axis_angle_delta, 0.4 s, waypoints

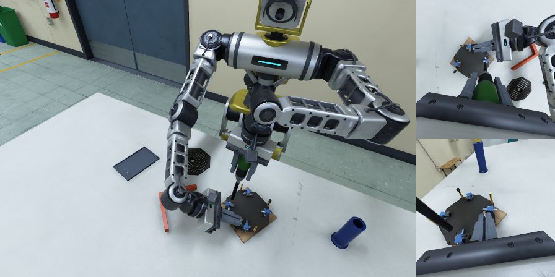R 527 27 37, -22 85 -49, 97 25 1, 3. L 464 6 186, 10 -8 -99, -18 -98 6, 36. Base. Camera 856 24 658, -70 -21 -68, -32 95 4

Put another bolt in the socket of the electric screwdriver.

right position: -0.1 -0.1 -0.4; rotation: -0.87 0.43 -0.23 1.2; gripper: 0.5
left position: 3.2 6.6 0.0; rotation: -1.00 -0.09 -0.04 13.3; gripper: 2.6
base: 0.0 0.0 0.0
